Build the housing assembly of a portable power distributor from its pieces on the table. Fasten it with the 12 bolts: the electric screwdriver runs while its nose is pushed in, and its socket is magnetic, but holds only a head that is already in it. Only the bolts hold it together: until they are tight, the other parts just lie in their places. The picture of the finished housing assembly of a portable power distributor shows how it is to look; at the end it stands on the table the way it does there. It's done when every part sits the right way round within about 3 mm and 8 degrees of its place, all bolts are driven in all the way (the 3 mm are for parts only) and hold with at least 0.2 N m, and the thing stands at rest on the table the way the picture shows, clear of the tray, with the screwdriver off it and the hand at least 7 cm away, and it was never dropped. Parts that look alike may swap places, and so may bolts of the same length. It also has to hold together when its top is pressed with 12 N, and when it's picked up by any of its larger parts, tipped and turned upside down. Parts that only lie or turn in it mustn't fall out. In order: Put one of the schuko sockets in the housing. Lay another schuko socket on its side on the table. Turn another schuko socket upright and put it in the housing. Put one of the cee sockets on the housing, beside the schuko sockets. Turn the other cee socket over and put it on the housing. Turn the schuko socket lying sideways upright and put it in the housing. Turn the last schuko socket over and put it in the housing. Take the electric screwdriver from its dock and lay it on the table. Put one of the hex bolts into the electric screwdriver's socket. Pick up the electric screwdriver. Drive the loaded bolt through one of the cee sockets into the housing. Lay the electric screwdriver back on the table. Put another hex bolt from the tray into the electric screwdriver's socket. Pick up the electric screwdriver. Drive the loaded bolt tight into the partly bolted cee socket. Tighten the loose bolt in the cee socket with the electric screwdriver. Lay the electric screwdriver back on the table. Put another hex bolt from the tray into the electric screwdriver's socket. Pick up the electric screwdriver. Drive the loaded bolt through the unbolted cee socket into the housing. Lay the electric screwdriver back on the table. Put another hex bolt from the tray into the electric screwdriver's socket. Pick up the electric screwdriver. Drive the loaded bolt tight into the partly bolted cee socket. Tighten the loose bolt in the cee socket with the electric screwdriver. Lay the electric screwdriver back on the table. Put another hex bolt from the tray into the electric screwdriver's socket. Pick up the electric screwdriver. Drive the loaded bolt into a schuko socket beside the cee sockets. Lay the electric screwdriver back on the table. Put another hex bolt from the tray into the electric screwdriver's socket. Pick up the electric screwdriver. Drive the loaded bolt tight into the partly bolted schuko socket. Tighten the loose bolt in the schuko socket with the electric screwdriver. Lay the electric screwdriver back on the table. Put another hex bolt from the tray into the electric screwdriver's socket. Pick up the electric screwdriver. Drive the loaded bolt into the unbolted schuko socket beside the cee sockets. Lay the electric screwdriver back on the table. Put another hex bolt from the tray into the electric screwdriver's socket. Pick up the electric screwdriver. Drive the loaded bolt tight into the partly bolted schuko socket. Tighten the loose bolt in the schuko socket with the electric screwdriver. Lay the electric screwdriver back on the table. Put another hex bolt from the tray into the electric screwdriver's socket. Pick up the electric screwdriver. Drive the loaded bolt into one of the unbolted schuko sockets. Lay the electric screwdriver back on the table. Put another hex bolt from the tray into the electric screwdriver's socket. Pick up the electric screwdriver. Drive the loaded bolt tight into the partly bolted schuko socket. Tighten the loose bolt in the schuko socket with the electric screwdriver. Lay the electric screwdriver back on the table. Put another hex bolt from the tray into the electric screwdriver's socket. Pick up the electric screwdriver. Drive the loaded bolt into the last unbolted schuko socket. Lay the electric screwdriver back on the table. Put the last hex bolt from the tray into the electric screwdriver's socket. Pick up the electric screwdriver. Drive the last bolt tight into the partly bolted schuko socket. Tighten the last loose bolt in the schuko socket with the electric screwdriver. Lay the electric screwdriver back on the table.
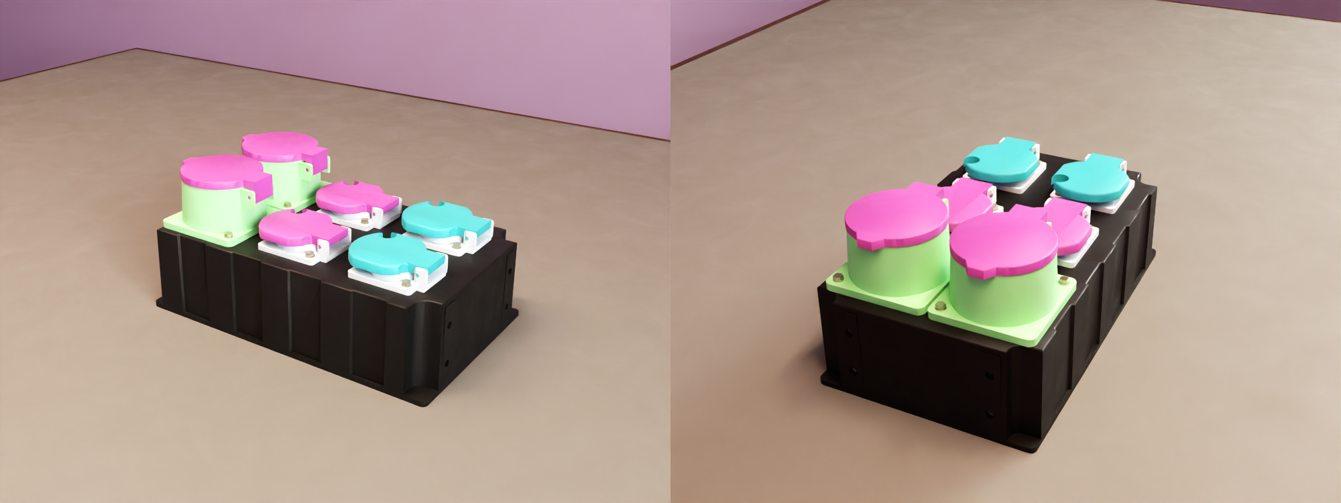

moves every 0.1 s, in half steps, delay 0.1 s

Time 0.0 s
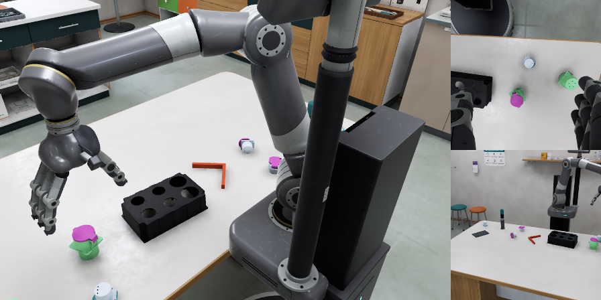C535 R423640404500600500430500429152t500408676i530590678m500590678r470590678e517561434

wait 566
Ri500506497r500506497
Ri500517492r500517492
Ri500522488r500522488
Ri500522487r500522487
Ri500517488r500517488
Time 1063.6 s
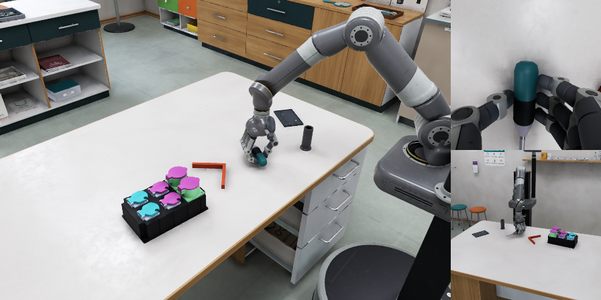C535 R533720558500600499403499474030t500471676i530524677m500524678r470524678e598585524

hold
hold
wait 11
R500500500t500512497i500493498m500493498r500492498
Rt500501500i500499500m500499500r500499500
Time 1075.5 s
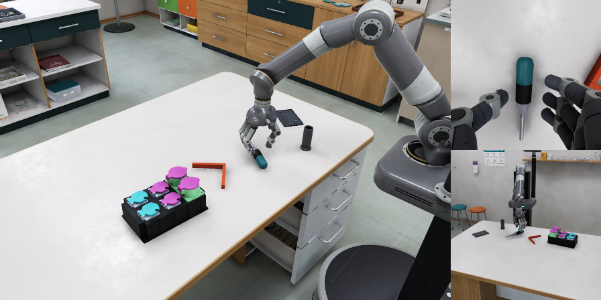C535 R534708558500600499404500474054t500460676i530537678m500537678r470538679e604580522

Rt500467505i500550499m500531504r500548500
Rt500456501i500568488m500544500r500564489
Rt500461497i500560481m500535497r500555482
Rt500477496i500535483m500524496r500534483
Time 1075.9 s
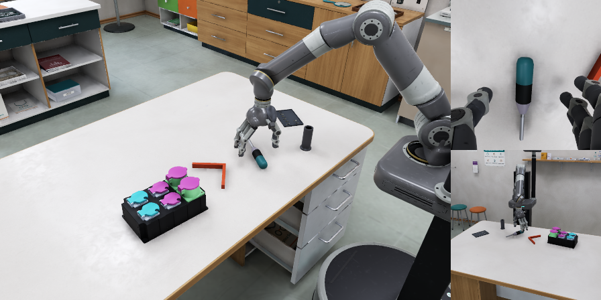C535 R534708558500600499404500474126t500426681i530595675m500574682r470594676e604580522

Rt500487495i500516489m500511497r500517489
Rt500493497i500509493r500511491
Rt500496498i500506495r500508494
Ri500504497r500506496
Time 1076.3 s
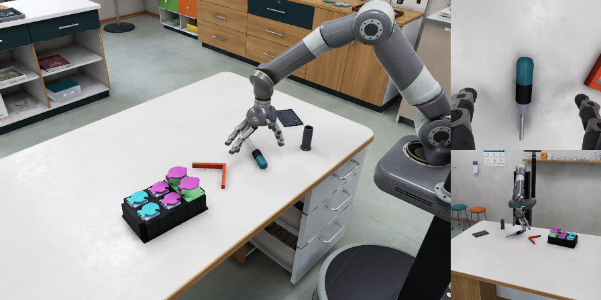C535 R534708558500600499404500474152t500408676i530621660m500590678r470620660e604580522

Ri500503498r500503498
hold
R502500501t500503500m500496500
R505500509500496500500t500512500m500488500
R512502520500492500500t500512500m500488500
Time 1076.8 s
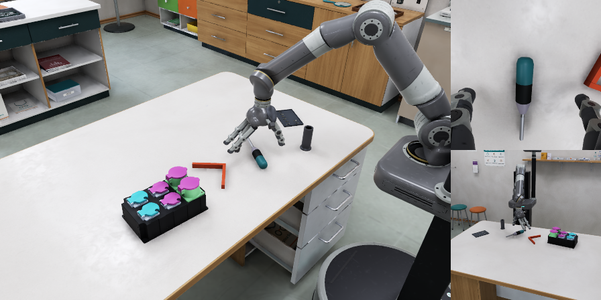C535 R534708558500600499404500474152t500408676i530625657m500589678r470625657e604580522

R520504538500486500500t500511500m500489500
R531506557499478502500t500508500m500489500
R544508576499470502500t500507500m500489500
R553508589497466500500t500506499m500489500
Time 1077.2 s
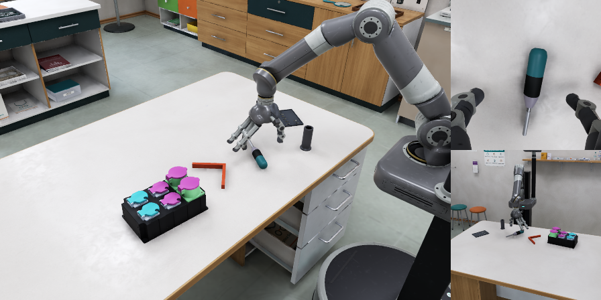C535 R539709568500600499408499460125t500423677i530625657m500572678r470625657e607579529

R557506594497466500500t500506499m500489500
R555506596497466500500t500507499m500488500e520506554
R555508596499464502500t500508500m500488500
R555510593499464502500t500509500m500488500
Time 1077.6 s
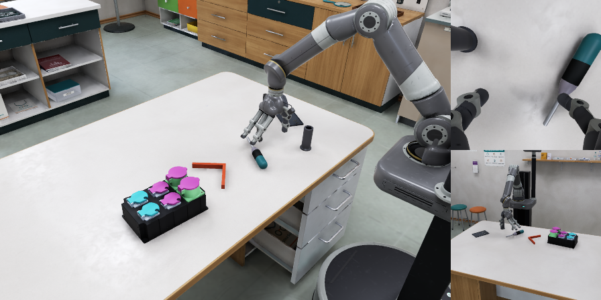C535 R550711586500600497420498440107t500430676i530625657m500560678r470625657e610580539

R555512593498464499500t500509500m500488496
R554512595498464499500t500509500m500488491
R555512593500464500500t500509500m500487484
R559514594500466500500t500510500m500488486
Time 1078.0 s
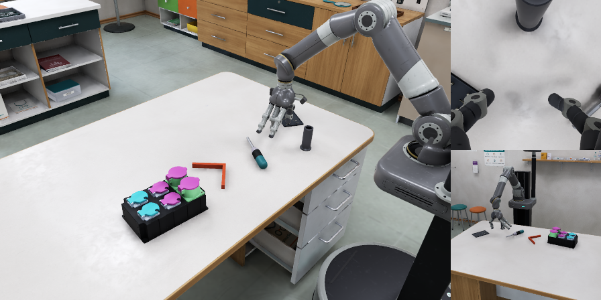C535 R563714609501600495443497418078t500440676i530625657m500541672r470625657e617586556

R560514597498466499500t500510500m500489491
R555514596497466500500t500511494m500490497
R548518582499470502500t500512488m500489499
R541522566500476500500t500512485m500488500e510534537
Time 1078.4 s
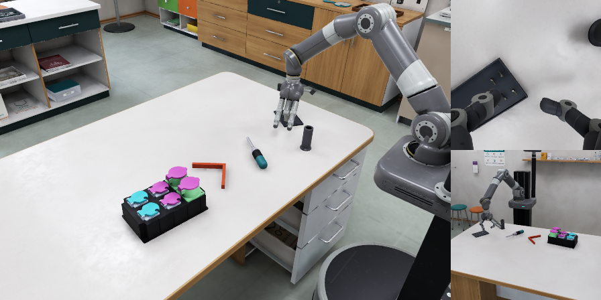C535 R575716628502600494464495407055t500451675i530625657m500529660r470625657e622592566

R527522543501484498500t500512487m500488500
R516522524501492498500t500510492m500495500
R508516509t500507497m500495500
R502510501500498500500t500505500
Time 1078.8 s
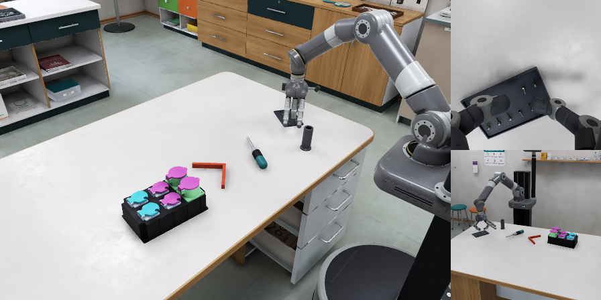C535 R581721638503600494477495403026t500467658i530625657m500516660r470625657e624598572

R497504500t500505501
Rt500510500
R500500500t500504499m500498499
Rt500506497i500497503m500491495r500498502
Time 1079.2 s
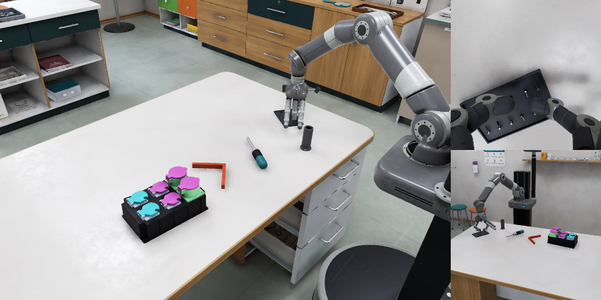C535 R581723639503600494478495403015t500475658i530625657m500513660r470625657e623599573

Rt500510495i500494506m500483490r500494505
Rt500515493i500493506m500479486r500491508
Ri500492506m500487492r500492507
Rt500502503i500505495m500512507r500505495
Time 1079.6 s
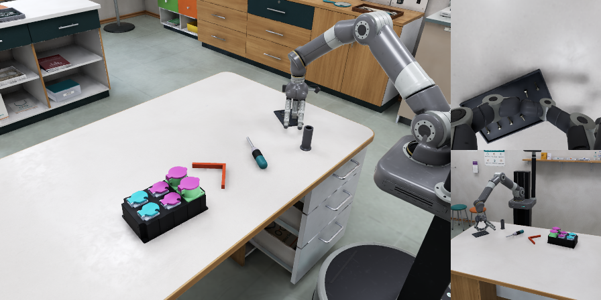C535 R581723639503600494478495403000t500483655i530619662m500501653r470618663e623599573

Rr500507494
Rr500509492
Rm500505502r500505496
Rr500504497
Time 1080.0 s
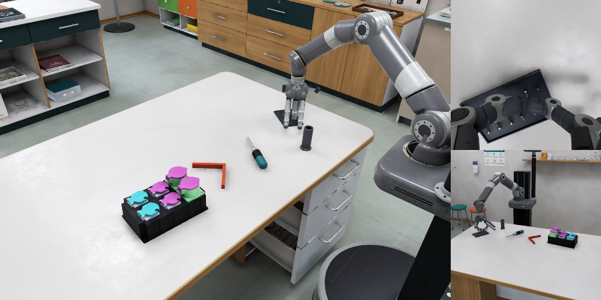C535 R581723639503600494478495403004t500484657i530623658m500512659r470621660e623599573

hold
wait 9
R500502500502502501500
R498510499
R498516496500502500500
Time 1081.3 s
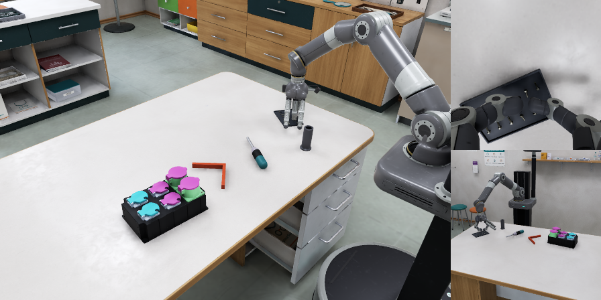C535 R581723639503600495477495403006t500484658i530624657m500513660r470624658e623599573

R500520494
R501518496500502500500
R501516496
R500512497
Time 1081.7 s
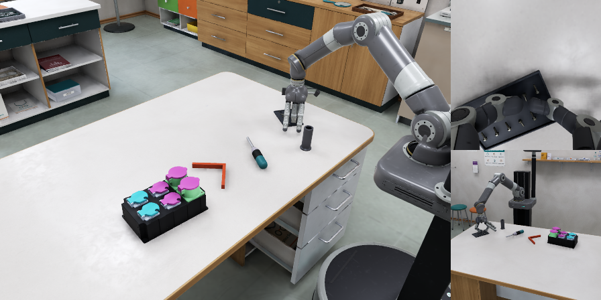C535 R581727638503600494476495403006t500484658i530624657m500513660r470624658e623600574

R500508500
R500506500
hold
hold
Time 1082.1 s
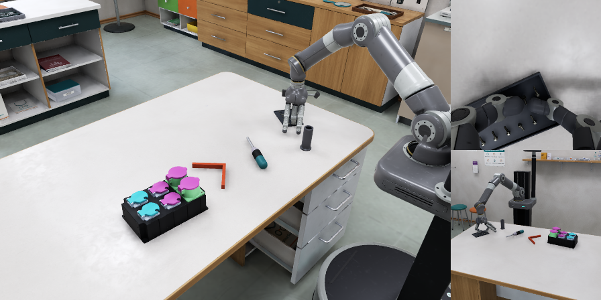C535 R581728638503600495476496403005t500485657i530624657m500513660r470624658e623601574

Rt500499502
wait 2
Rt500499502
hold
Rt500500502m500499500
Rt500504501m500495500
hold
Rt500504501m500495500
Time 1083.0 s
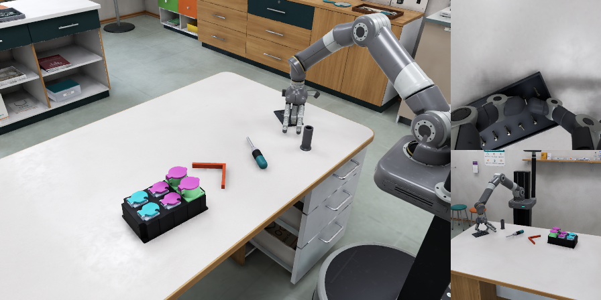C535 R581728638503600495476496403001t500487657i530624657m500511660r470624658e623601574

R500500497t500503501
Rt500501499i500499501m500495497r500499500
Rt500506496i500496503m500488493r500497503
R500506500t500510493i500493505m500481488r500493506
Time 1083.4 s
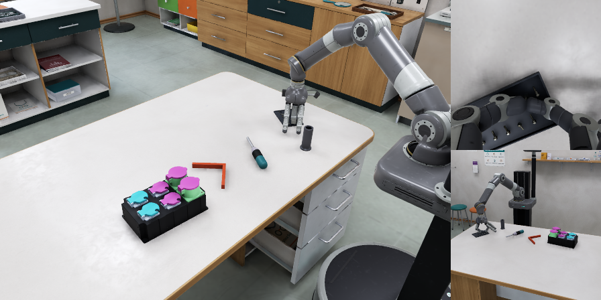C535 R581728637503600495476496403000t500489657i530624657m500508660r470622660e623601574

Ri500492506r500492506
R500502500t500507496i500493505m500487492r500492506
R500498500t500505498i500495504m500490495
R501490498t500503499i500496503m500494497r500496502
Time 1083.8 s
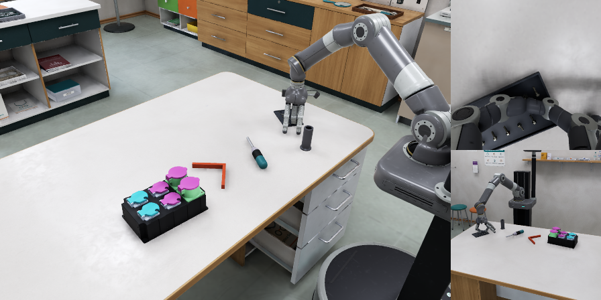C535 R581728637503600495476495403000t500490657i530615664m500507659r470613667e623601574

R501482498t500501499i500498502m500497498r500499500
R500484500t500502499
Rr500503498
Ri500501500r500503498
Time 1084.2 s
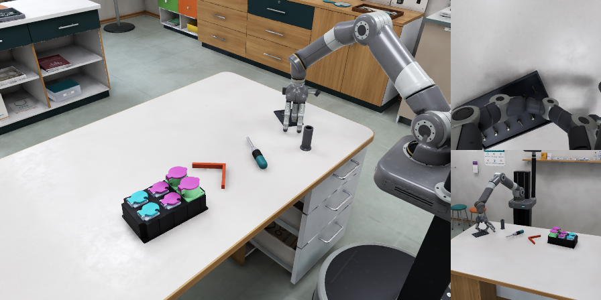C535 R581725637503600495476495403000t500489657i530613666m500507659r470611667e623599573

Rr500503498
Ri500502499
hold
Rr500501499
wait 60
Rm500497499
hold
hold
Rm500496498
hold
hold
hold
hold
hold
hold
hold
hold
hold
hold
hold
hold
R497496497500502500500
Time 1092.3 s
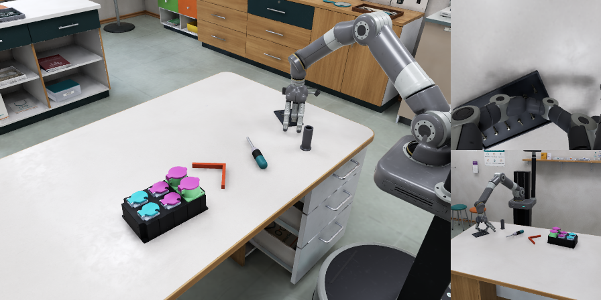C535 R581725637503600495476495403000t500489657i530615665m500507660r470615664e623599573

R492490494500504500500i500499501r500499501
R480486486500510500500i500497502r500497502
R470486477502518501500i500496503r500495503
R450486466502526501500i500496503r500494504
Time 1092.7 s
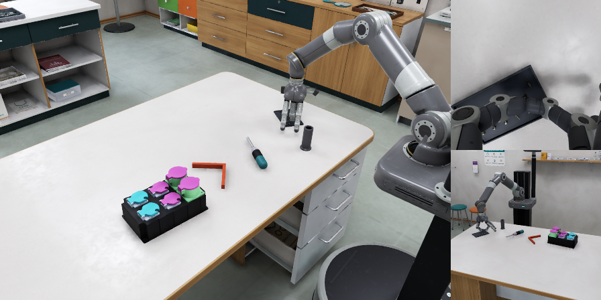C535 R578723635502600495470495405000t500489657i530613666m500507660r470613666e622598572

R435488456501534498500i500494503r500494504
R423492451501540498500i500496503m500497499r500495504
R419492450502542501500i500497502m500498499r500496503
R419492453502542501500i500498501r500499501
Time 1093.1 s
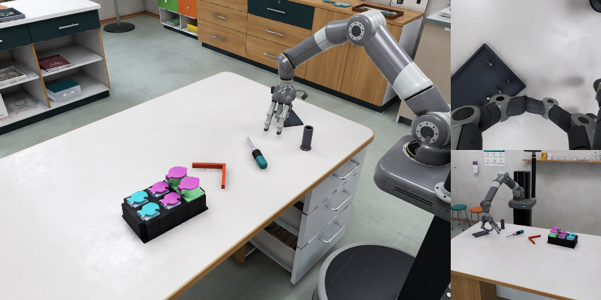C535 R563721626501600495445497416000t500489657i530608670m500507660r470607670e615597566

R419494453502542501500i500501499r500501499
R419496450502542501500t500501499i500501499r500503498
R418494445503542500500i500503498r500503498e450508453
R418494445503544500500m500499499r500503498
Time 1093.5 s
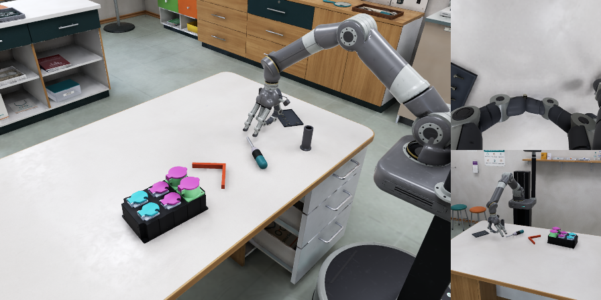C535 R543719613499600497419498442000t500489657i530608669m500507660r470608670e603598555

R421498445502542501500i500503498r500503498
R428504452502538501500
R437510460503534500500r500502499
R450514469502526501500
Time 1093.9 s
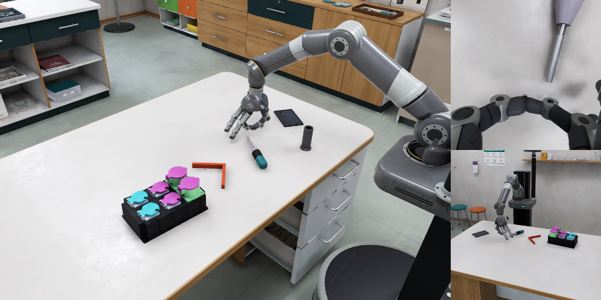C535 R529720604499600499406498466000t500489657i530610668m500507660r470610668e595601549

R468516479502516501500i500501499r500501499
R485516490500508500500
R495516496i500501499m500499500
R500510500
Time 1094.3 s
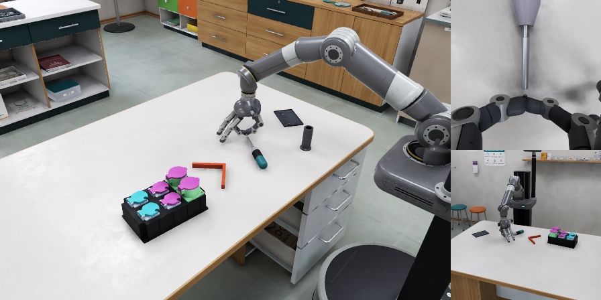C535 R522723600499600499403499477000t500489657i530611667m500507659r470611667e590606545

R500502500500500503500
Ri500501500
hold
hold
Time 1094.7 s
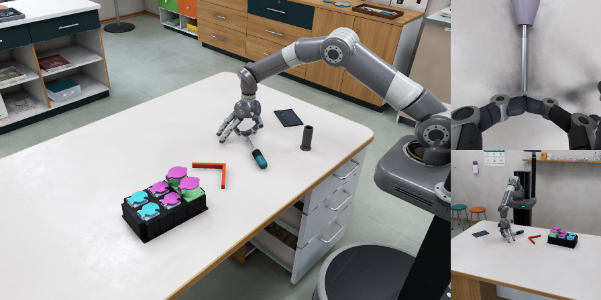C535 R522724599498600500403498477000t500489657i530613666m500507660r470612667e590606545

hold
hold
hold
hold
Rr500501500
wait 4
Rr500500499
hold
Rr500500499
R501500498
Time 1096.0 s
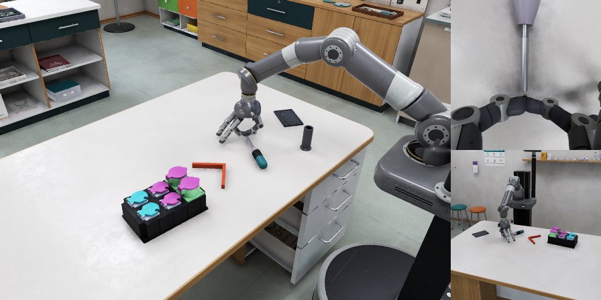C535 R522724599498600500403498477000t500489657i530613667m500507660r470612666e590606545

R504502495499496502500
R504502493r500500501
R504500493
R504500493
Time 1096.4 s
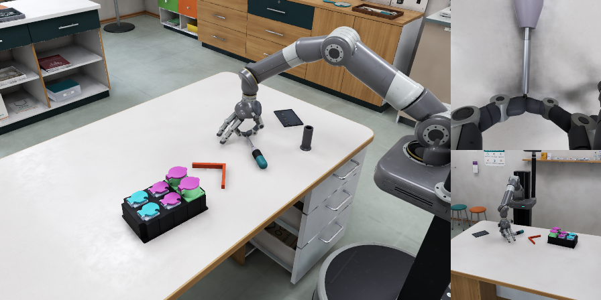C535 R523725599497600499403497475000t500489657i530613667m500507660r470613666e591605546

R502502494
R501500493502500494500
R499500492503500487500
R498500493503500487500
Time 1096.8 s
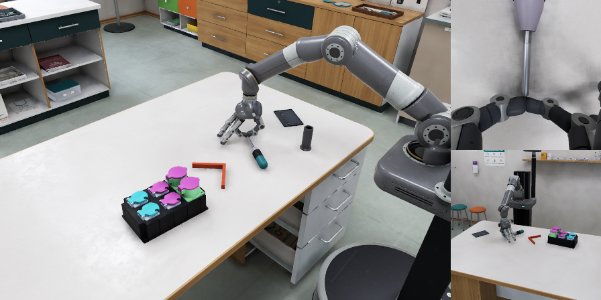C535 R524725598499600500403499475000t500489657i530613667m500507660r470612667e591605544

R501502498504500493500
R506500500
R506500500
R504500501
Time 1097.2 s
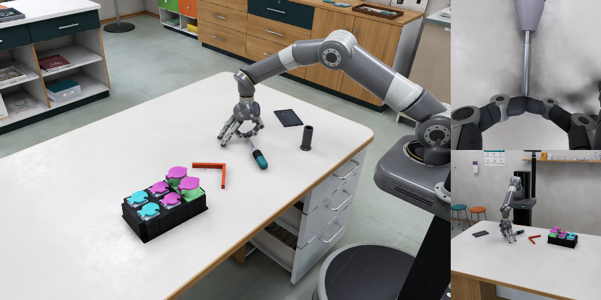C535 R524725597505600502403505475000t500489657i530613667m500507660r470612667e588607542

R504500501
hold
hold
R500498503
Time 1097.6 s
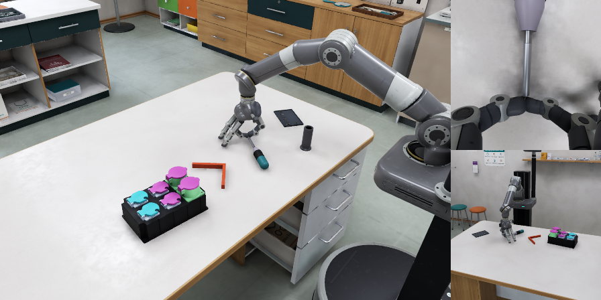C535 R525725597505600502403505475000t500489657i530613667m500507660r470612667e588607543

R500498506
R498498509
R495500509
R496500507
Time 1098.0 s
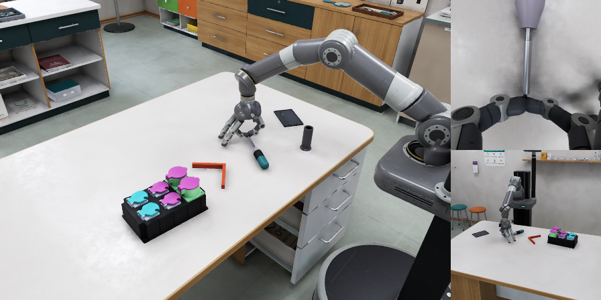C535 R525725598505600502403505475000t500489657i530613667m500507660r470612667e588607543

R498500506
R499500504
hold
hold
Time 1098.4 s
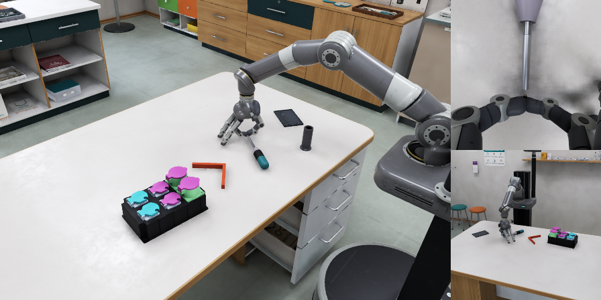C535 R524725600505600502403505475000t500489657i530613667m500507660r470612667e588608544

hold
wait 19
R503500497498500499500
R504502493
R502502491500498500500
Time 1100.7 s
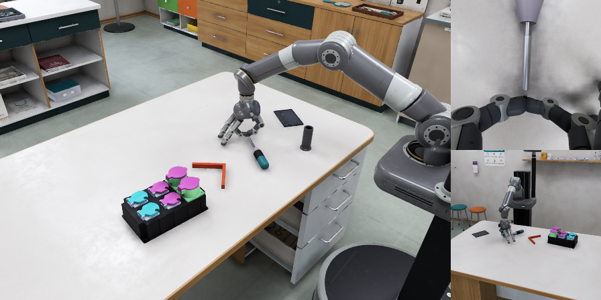C535 R524725599505600501403505475000t500489657i530613667m500507660r470612667e588608544

R501500490
R502500491
R502500491
R501500493
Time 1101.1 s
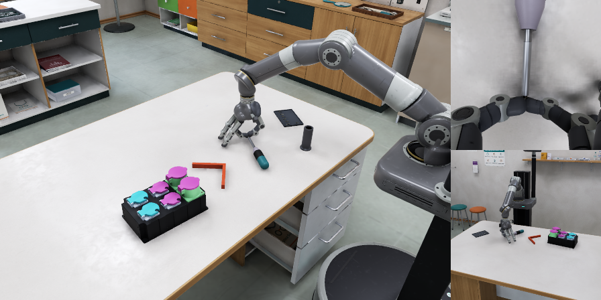C535 R525725597505600502404505474000t500489657i530613667m500507660r470612667e588607543

R501500496
R501500498498500506500
R501500498495500512500
R503500500494500516500
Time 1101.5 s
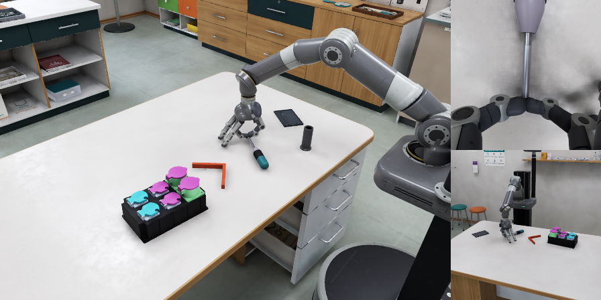C535 R525725597502600500403502474000t500489657i530613667m500507660r470612667e589606543

R503502500495500519500e524476512
R501500498497500513500
hold
R500500500
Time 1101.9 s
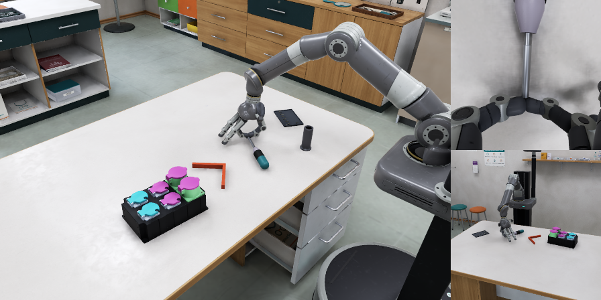C535 R525725597492600498404492474000t500489657i530613667m500507660r470612667e593602545

R499500504
R499500507
R498500509
R498498509
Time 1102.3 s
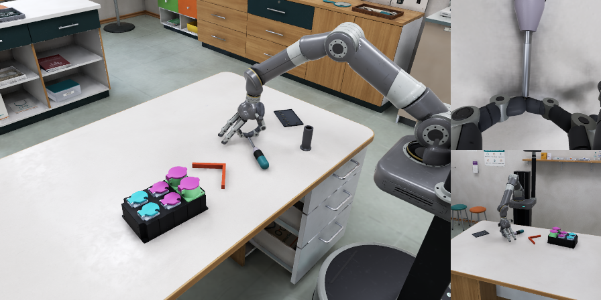C535 R524725597492600497404492474000t500489657i530613667m500507660r470612667e593602546

R499498507
hold
Rt500501500m500498499
R500500500
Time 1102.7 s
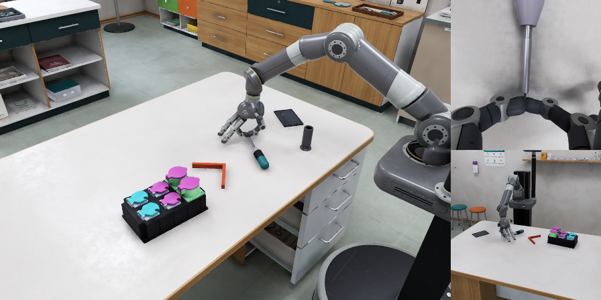C535 R524725599492600497404492474000t500489657i530613667m500506660r470612667e593603546

hold
hold
hold
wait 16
R503498497
